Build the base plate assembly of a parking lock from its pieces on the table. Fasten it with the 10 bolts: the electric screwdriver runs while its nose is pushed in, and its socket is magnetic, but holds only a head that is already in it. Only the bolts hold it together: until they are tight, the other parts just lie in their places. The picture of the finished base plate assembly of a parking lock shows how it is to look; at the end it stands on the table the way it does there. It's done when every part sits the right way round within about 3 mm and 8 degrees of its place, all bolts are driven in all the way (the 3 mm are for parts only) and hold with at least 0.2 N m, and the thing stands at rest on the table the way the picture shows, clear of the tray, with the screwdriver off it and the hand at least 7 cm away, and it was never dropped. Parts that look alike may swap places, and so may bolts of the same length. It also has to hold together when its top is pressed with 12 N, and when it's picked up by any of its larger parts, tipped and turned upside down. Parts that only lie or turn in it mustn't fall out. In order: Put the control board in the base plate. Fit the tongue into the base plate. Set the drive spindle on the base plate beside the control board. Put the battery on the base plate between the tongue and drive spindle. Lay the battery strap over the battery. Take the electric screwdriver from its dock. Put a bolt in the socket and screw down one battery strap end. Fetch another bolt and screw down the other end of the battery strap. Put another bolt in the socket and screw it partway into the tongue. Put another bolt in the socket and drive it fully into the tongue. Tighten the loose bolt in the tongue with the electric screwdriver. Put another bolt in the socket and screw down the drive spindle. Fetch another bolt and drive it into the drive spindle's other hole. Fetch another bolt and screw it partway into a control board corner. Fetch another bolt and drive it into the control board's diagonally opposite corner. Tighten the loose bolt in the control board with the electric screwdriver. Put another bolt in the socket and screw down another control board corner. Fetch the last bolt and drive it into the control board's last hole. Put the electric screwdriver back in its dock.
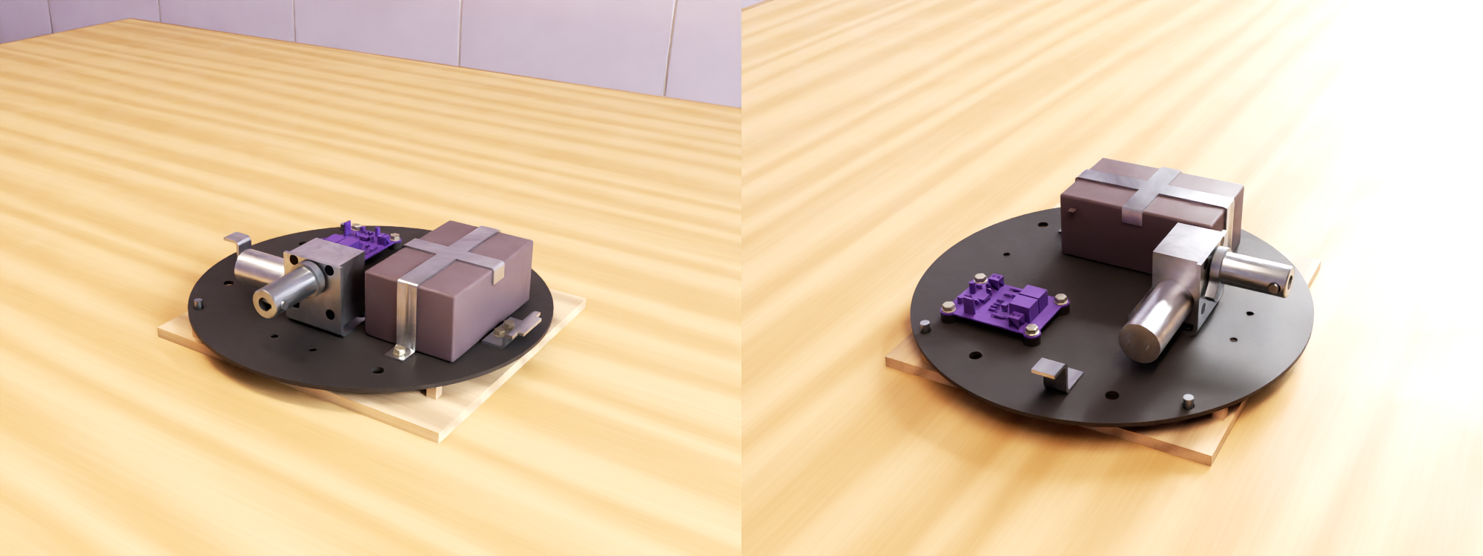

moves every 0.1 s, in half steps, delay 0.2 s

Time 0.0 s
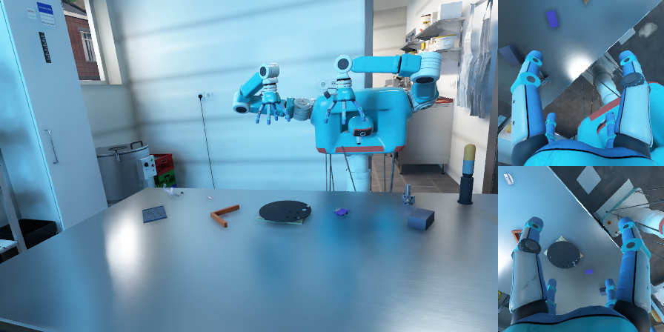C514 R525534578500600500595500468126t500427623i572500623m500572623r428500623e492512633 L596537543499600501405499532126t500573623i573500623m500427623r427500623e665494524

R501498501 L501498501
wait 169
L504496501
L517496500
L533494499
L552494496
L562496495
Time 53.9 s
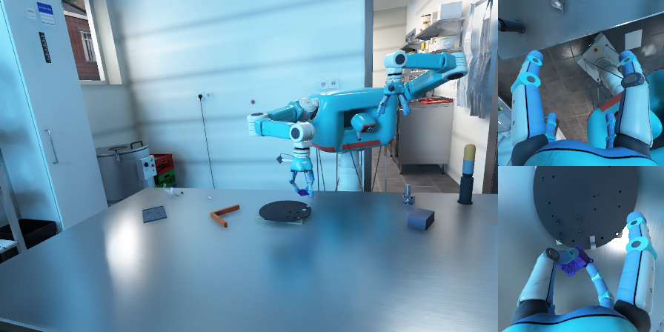C514 R540594506493600500598507517022t500486623i581500619m500521623r418500619e508536569 L656537563499600500402499480126t500573623i573500623m500427623r427500623e725495577

R472506500499554499500
R475518500499548499500
R483534500500532500500t500504498
R493548501500518500500
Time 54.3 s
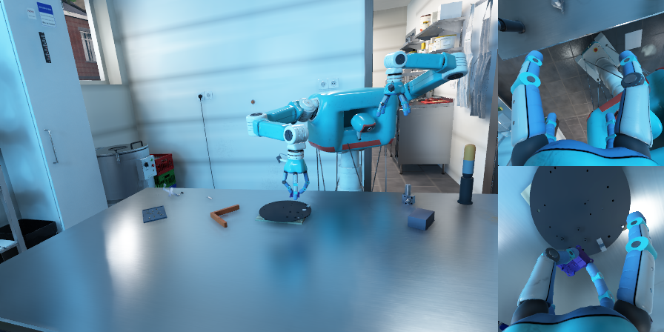C514 R534596506494600501597507477022t500486623i581500619m500521623r418500619e507537571 L656537563499600500402499480126t500573623i573500623m500427623r427500623e725495577

R499552501
R500550503
R500540503
R499526504
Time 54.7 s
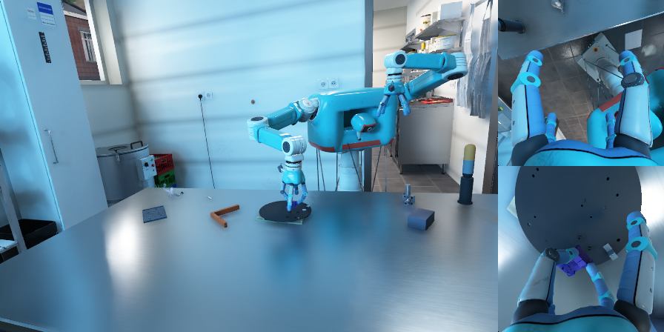C514 R533608506494600502595507469022t500486623i581500619m500521623r418500619e509542570 L656537563499600500402499480126t500573623i573500623m500427623r427500623e725495577

R497510503
hold
R501496501
hold
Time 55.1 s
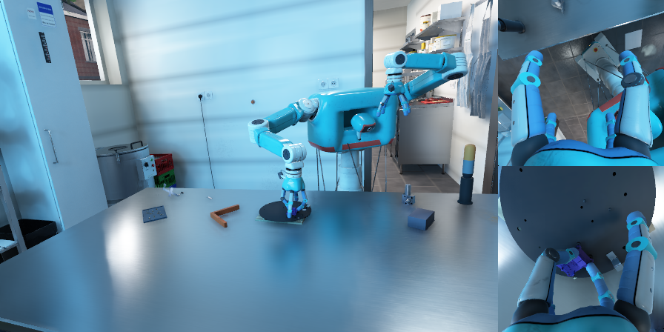C514 R533612506494600502595507470022t500486623i581500619m500521623r418500619e509544571 L656537563499600500402499480126t500573623i573500623m500427623r427500623e725495577

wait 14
R499500501
R499504501500496497500
R500506500
R500502500
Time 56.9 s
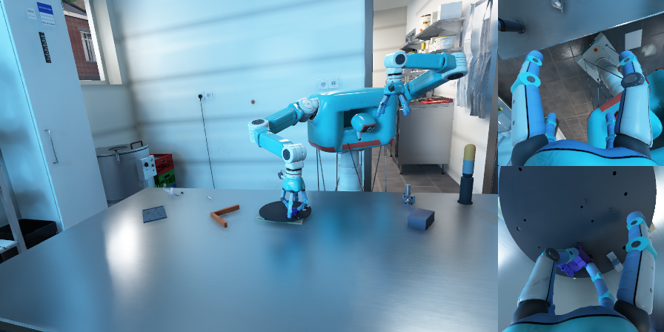C514 R533613506495600502596506471022t500486623i581500619m500521623r418500619e509544571 L656537563499600500402499480126t500573623i573500623m500427623r427500623e725495577

R500500500
hold
R500498503
hold
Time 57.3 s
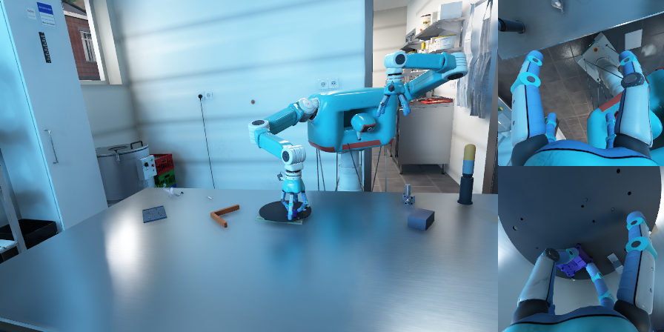C514 R533613506495600502596506471022t500486623i581500619m500521623r418500619e509545570 L656537563499600500402499480126t500573623i573500623m500427623r427500623e725495577

hold
hold
hold
hold
hold
R500496500
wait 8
Rt500502499m500496499
Rt500501500m500499500
Rt500499500m500501500
Rt500497500m500503500
Rt500497500
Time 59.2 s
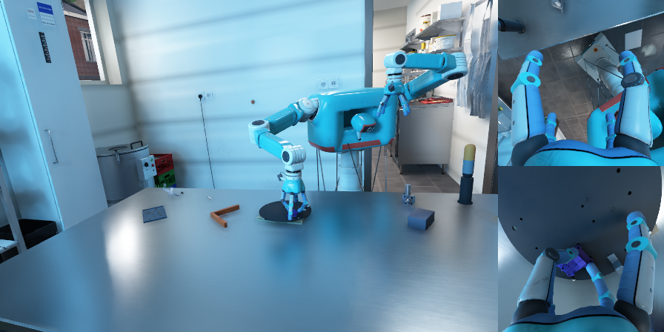C514 R533614506495600502596506471023t500485623i581500619m500522623r418500619e509545570 L656537563499600500402499480126t500573623i573500623m500427623r427500623e725495577

Rm500502500
Rt500495500i506500496m500500499r494500496
Ri510500494m500498500r490500493
Rt500495500i512500492m500499500r489500493
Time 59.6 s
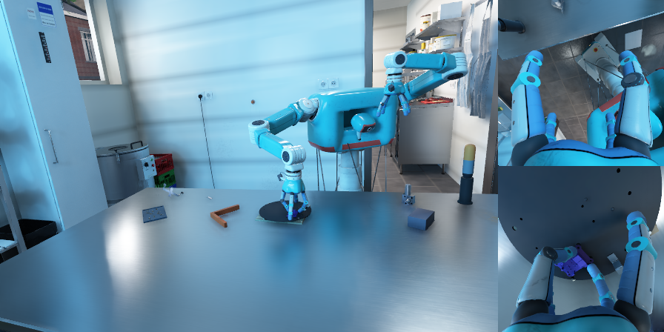C514 R533614506495600502596506471028t500482623i582500619m500524623r418500619e509545570 L656537563499600500402499480126t500573623i573500623m500427623r427500623e725495577

R500494503i509500493r491500493
R500492503i505500496m500501500r494500495
R499490501i503500497
hold
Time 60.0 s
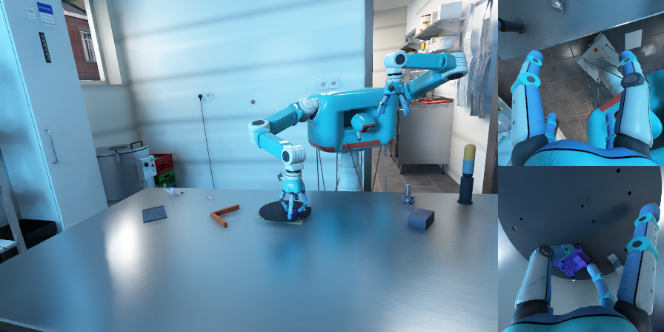C514 R533613506495600502596506471033t500477623i593500611m500523623r407500611e509545571 L656537563499600500402499480126t500573623i573500623m500427623r427500623e725495577

R501494501i503500497r499500499
Ri502500498
Ri502500498
hold
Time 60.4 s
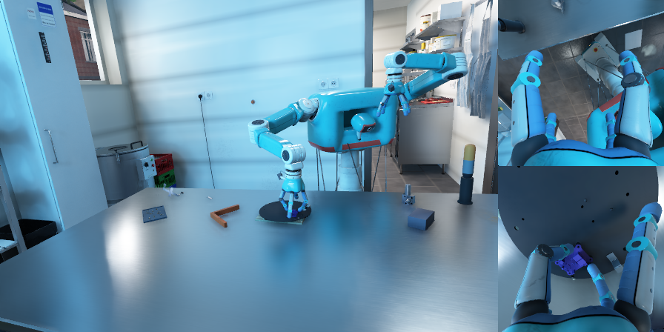C514 R533613506495600502596506471034t500477623i593500612m500524623r404500609e509544571 L656537563499600500402499480126t500573623i573500623m500427623r427500623e725495577

R499496501i502500498
Ri502500498
hold
Ri502500498
Ri502500498
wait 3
Ri504500497
hold
hold
